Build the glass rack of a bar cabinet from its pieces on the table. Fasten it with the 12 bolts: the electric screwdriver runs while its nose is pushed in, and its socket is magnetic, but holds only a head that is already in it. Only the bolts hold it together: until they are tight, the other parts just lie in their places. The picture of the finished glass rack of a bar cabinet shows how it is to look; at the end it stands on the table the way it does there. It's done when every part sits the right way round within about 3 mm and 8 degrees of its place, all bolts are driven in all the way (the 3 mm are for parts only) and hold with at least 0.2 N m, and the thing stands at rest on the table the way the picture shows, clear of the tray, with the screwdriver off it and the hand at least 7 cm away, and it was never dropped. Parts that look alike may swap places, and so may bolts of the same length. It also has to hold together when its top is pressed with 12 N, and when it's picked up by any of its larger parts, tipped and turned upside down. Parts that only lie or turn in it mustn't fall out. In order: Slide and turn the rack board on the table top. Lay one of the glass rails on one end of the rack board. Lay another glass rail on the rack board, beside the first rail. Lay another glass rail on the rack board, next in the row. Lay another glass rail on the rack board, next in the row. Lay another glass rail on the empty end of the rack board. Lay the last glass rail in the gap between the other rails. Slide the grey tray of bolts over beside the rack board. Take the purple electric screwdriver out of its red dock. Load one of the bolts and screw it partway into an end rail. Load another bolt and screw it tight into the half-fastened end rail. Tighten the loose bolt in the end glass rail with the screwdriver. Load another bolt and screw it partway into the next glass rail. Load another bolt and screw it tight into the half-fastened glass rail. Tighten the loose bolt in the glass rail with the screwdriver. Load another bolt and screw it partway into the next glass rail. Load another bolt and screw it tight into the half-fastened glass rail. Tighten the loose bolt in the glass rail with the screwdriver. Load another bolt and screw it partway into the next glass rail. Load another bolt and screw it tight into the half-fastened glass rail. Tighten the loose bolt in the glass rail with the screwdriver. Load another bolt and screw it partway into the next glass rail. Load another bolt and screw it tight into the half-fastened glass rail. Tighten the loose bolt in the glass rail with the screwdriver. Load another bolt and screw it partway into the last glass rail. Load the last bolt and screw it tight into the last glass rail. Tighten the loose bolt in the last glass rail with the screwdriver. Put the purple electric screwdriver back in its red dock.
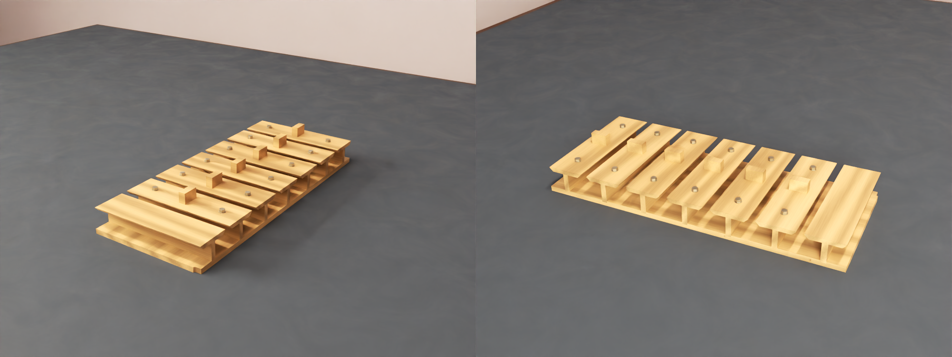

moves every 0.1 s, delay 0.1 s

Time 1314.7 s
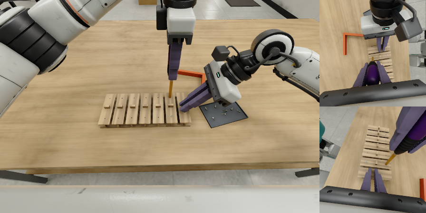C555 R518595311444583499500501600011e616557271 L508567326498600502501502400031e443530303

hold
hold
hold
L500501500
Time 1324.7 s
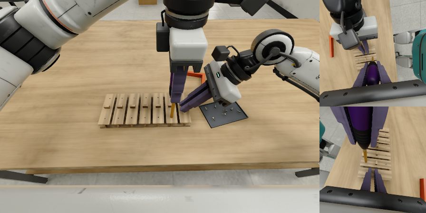C555 R518595311444583499500501600011e616557271 L509566304498600502501502400031e440530303

hold
hold
hold
hold
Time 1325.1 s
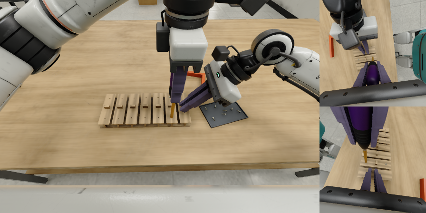C555 R518595311444583499500501600011e616557271 L509566304498600502501502400031e440530303

hold
hold
hold
hold
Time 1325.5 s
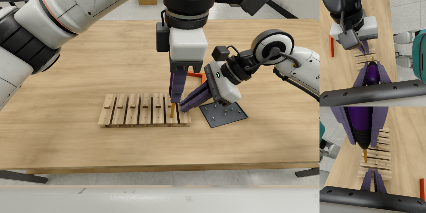C555 R518595311444583499500501600011e616557271 L509566304498600502501502400031e440530303

hold
hold
hold
hold
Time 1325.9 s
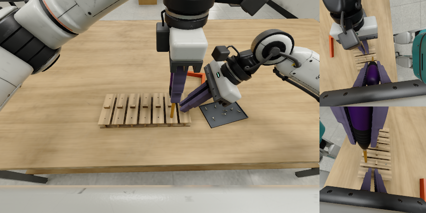C555 R518595311444583499500501600011e616557271 L509566304498600502501502400031e440530303

hold
hold
hold
hold
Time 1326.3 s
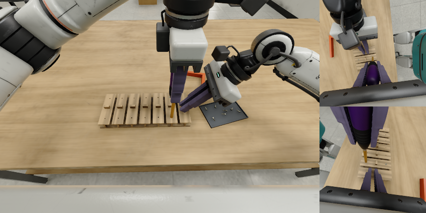C555 R518595311444583499500501600011e616557271 L509566304498600502501502400031e440530303

hold
hold
hold
hold
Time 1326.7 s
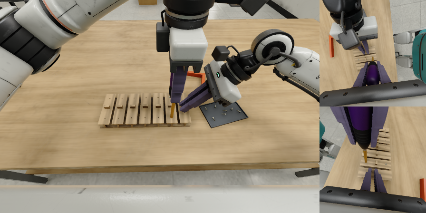C555 R518595311444583499500501600011e616557271 L509566304498600502501502400031e440530303

hold
hold
hold
hold
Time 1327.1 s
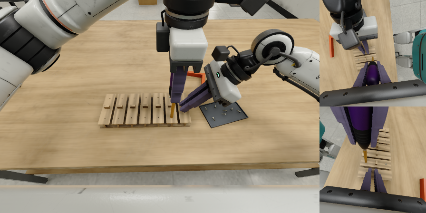C555 R518595311444583499500501600011e616557271 L509566304498600502501502400031e440530303

hold
hold
hold
hold
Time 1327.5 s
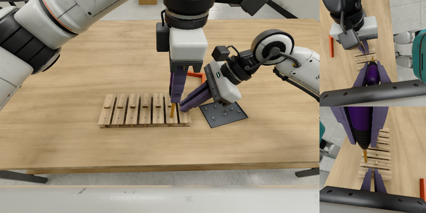C555 R518595311444583499500501600011e616557271 L509566304498600502501502400031e440530303

hold
hold
hold
hold
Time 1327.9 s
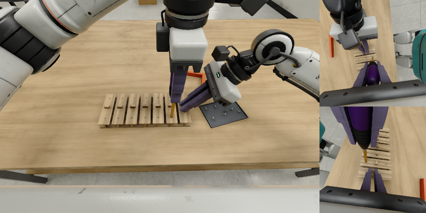C555 R518595311444583499500501600011e616557271 L509566304498600502501502400031e440530303

hold
hold
hold
hold
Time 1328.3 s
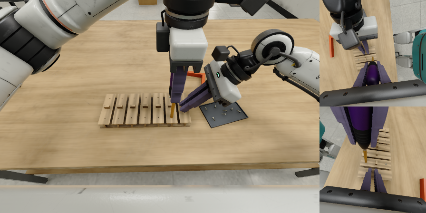C555 R518595311444583499500501600011e616557271 L509566304498600502501502400031e440530303

hold
hold
hold
hold
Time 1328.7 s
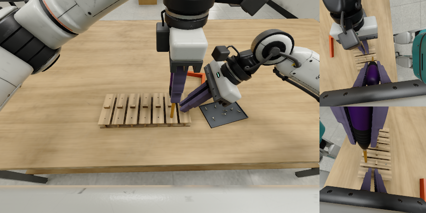C555 R518595311444583499500501600011e616557271 L509566304498600502501502400031e440530303

hold
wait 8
L500499500
L500497500e499494500
L500491500e497485499
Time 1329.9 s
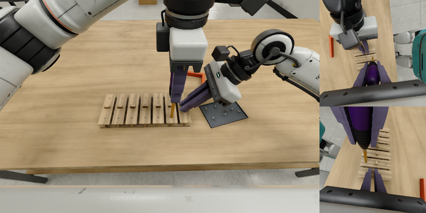C555 R518595311444583499500501600011e616557271 L509567304498600501501502400031e440530303

L499485500e495477498
R501501500 L498482501499497497500e489478498
R501500500 L496480504498493493500e479481497
R502495500499502498500 L493484507496488487500e465487495
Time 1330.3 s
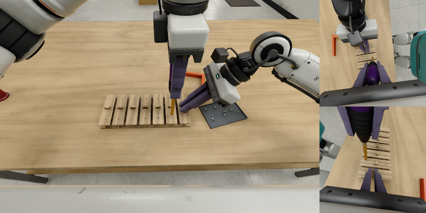C555 R518596311444583499500501600011e616557271 L508560305503600500506500400031e435521302

R504491499498504496500 L491488509495484483500e452494493
R509489498496509493500 L488491511494480479500
R515492496493515488500 L487495512493478477500e443522488
R522497495490520483500 L487497513493480479500
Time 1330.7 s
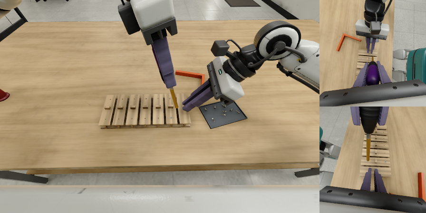C555 R522593310453589500514507599011e616553273 L503557309533594497532485406031e412525298

R526500493488524480500 L489496512494483482500
R529502492487527479500 L492496508496488488500
R529502491487528478503 L494496505498493493500
R529501490486527477500e486482518 L497498502499497496500
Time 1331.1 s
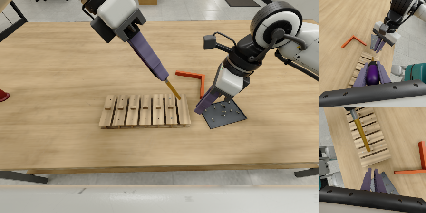C555 R535593306482598495554514583011e611547280 L499556313552586499545472415031e399533293

R528501490486527478500e489470516
R526500491488525480500e491464511 L500500500500500500500e499499499
R523498492490522482496e492466507 L501498500
R516499493493516487500e493473505 Le498496499
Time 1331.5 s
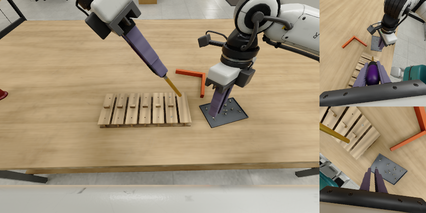C555 R544592302505598480581508558014e608537284 L499555313553585499545471416031e399533292

R510502495495510492500e496483502
R505501498498504496506 Le500503500
R502498499499501499500
R500498500500500500500
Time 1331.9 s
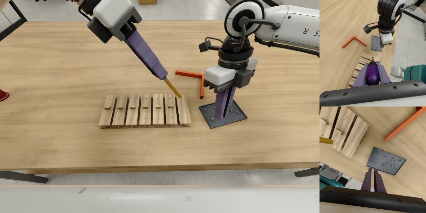C555 R548592301513595473589501546010e606529286 L499555313553585499545471416031e399533292

hold
hold
hold
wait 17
R500502499500501500500
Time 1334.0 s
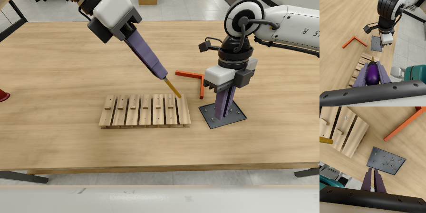C555 R548592301513595473589501546010e606528286 L499556313553585499545471416031e399533292

R499507499500502500500
R499512499500504500500
R498517499500506500500
R499519499500506500500
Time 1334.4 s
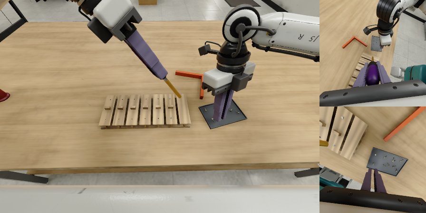C555 R548596301511595472591501542010e606530286 L499556313553585499545471416031e399533292

R500517500
R500512500
R499507500
R499504500
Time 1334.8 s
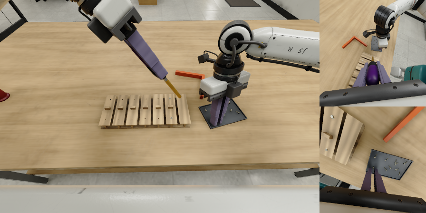C555 R548603300510595472592501538010e607533286 L499556313553585499545471416031e399533292

hold
R500501500500501500496
hold
hold
hold
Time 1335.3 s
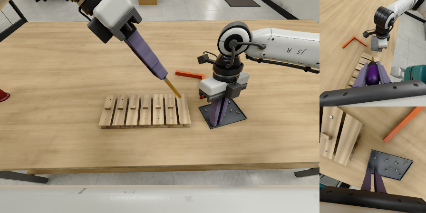C555 R547603300510595472593501538010e606534286 L499556313553585499545471416031e399533292

R500501499500500500497
hold
hold
hold
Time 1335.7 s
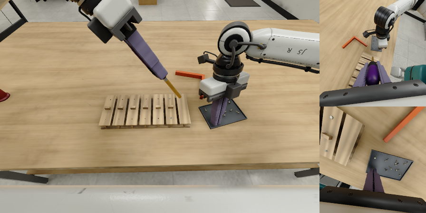C555 R547603301510595472593501538002e607533286 L499556313553585499545471416031e399533292

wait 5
Re500524499
hold
R501501500
hold
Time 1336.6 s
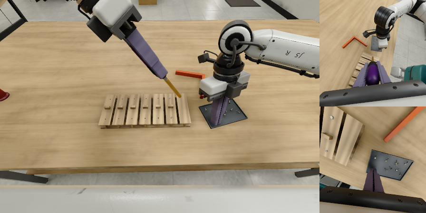C555 R547602300510595472593501538002e607539285 L499555313553585499545471416031e399532292

hold
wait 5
R501499500
R501497500500499500500e502494499
R502494501501496502500e505488497
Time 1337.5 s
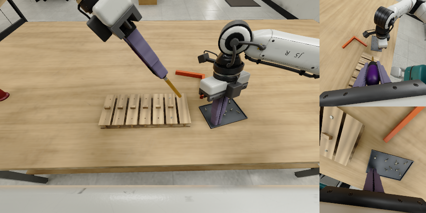C555 R548602300510595472593501538002e607538285 L499555313553585499545471416031e399532292

R504491502503492505500 L500500500
R507491505506487509500 L504500501
R510493508508482513500 L510499501
R512496510509477515500 L521500501
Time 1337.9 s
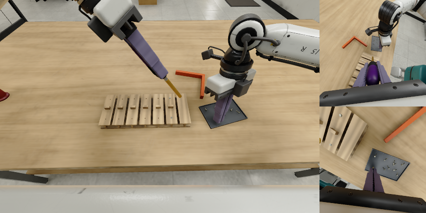C555 R550599302504598480585507552002e614535279 L501555314553585499545471416031e400532293

R514498511511474517500 L533501501
R514499511512473518500 L543502501
R514500510512472518500 L549503500
R513499509512472518500 L550504500e539493512
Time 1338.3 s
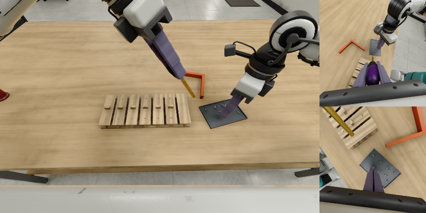C555 R556598307484598494555514582002e626537262 L516556314552585499545471416031e415531299

R513497509512472518500 L548505500
R512497508511474516500 L541506501
R511498506510478514500 L533509501
R508498504508483511500 L523508501
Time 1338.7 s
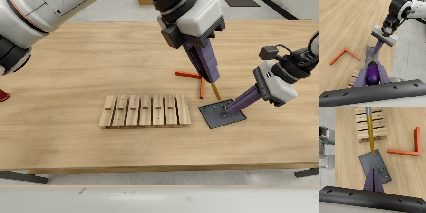C555 R561599311462593499520509598002e631538251 L534559314552585499545471416031e428530302

R505498502505489507500 L513506500
R503499501503494503500 L506504500
R501499501501497501500
hold
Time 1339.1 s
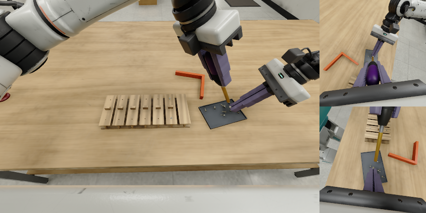C555 R564598312452588499501501600002e633538247 L541563314553585499545471416031e434531303

L499499500
hold
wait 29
L500500500
L502502499
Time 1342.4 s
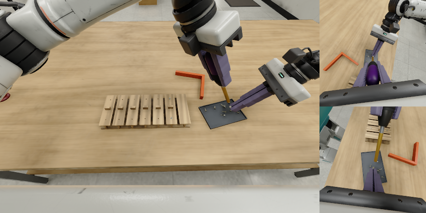C555 R564598312452588499500502600002e633538247 L541563314553585499545471416031e434531303

L504506499
L507510498
L508511498
L507509499
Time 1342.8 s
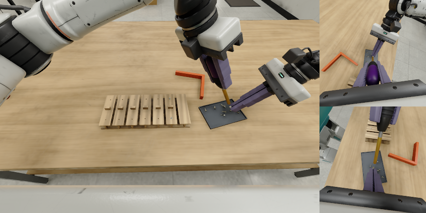C555 R564598312452588499500502600002e633538247 L543566313553585499545471416031e436533303

L505507500
L503504500
L501502500503504500500
L500500500508512500500
